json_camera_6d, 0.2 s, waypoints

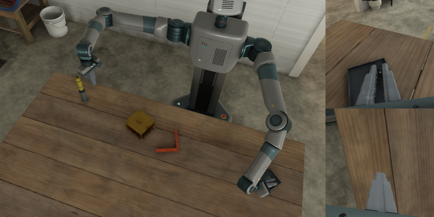R -408 -153 1613, -2 57 82, -59 66 -47, 0. L 606 403 1499, 77 12 63, 31 79 -53, 12. Base. Camera 1468, 2 -57 -82
{"right": {"position": [-0.408, -0.153, 1.613], "rotation": [0.810, 0.493, -0.318, -0.586, 0.660, -0.470], "gripper": 0.000}, "left": {"position": [0.606, 0.403, 1.499], "rotation": [0.561, -0.606, -0.564, 0.312, 0.786, -0.533], "gripper": 0.012}, "base": [0.000, 0.000, 0.000]}

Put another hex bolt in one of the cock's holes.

{"right": {"position": [-0.408, -0.153, 1.613], "rotation": [0.810, 0.495, -0.315, -0.586, 0.660, -0.470], "gripper": 0.000}, "left": {"position": [0.607, 0.404, 1.499], "rotation": [0.563, -0.605, -0.563, 0.312, 0.786, -0.533], "gripper": 0.000}, "base": [0.000, 0.000, 0.000]}
